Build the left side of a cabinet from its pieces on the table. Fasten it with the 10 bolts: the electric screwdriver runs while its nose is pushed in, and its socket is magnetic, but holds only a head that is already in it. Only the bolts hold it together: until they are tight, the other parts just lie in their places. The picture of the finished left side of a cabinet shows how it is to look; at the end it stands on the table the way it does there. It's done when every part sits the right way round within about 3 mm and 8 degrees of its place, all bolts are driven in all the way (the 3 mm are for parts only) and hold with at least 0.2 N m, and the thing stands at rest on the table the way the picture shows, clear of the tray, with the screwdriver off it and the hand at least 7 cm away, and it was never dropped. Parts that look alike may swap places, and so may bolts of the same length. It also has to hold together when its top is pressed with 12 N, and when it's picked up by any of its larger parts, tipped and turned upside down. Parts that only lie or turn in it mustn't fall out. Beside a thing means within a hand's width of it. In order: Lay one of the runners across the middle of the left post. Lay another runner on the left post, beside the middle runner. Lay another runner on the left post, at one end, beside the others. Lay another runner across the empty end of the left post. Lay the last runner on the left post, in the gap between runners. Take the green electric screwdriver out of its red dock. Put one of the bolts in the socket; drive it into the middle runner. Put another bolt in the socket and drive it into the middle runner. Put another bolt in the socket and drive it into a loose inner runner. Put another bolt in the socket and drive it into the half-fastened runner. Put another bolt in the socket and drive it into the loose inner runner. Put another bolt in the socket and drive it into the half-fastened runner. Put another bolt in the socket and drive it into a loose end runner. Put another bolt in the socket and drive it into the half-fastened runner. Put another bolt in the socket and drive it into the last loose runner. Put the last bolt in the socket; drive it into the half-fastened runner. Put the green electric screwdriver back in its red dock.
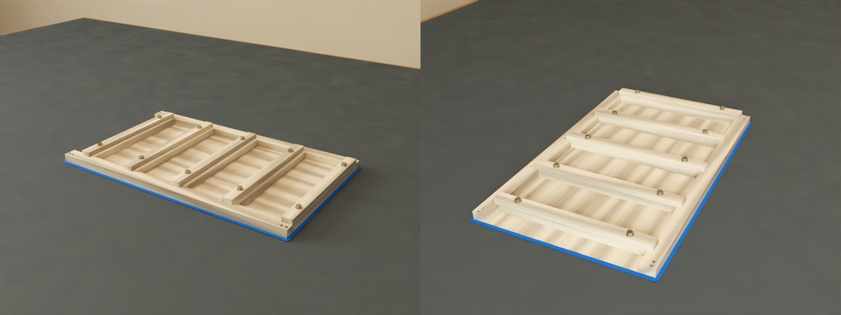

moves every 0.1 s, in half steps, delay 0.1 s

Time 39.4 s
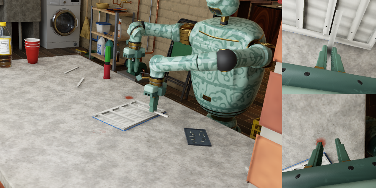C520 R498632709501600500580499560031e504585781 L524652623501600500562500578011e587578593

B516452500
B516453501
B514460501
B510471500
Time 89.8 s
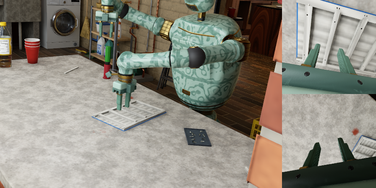C520 R462590719501600499599499486044e481562785 L494650619501600499563500578044e565582609

L502496500
hold
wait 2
L500500502
hold
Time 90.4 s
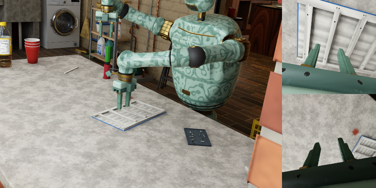C520 R462590719501600499599499486044e481562785 L494650619501600499563500578044e565582609

hold
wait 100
R500500502500500500505
R493508510500502500500
R483518519
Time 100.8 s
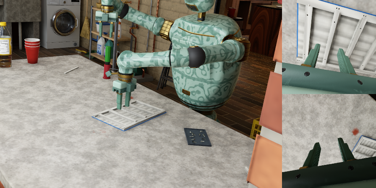C520 R462590720501600500599499485049e481562785 L494650619501600500563500578044e565582609

R470532532500504500500
R458544544500506500503
R453552553500508500500
R451558557500508500503
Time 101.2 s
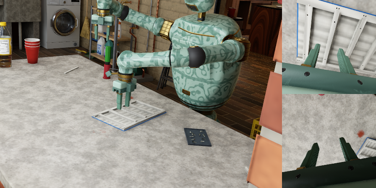C520 R454599728501600499598499482052e483568792 L494650619501600500563500578044e565582609

R451558557500506500500
R449558555500506502503
R449558555500508502500
R451558555500508502503
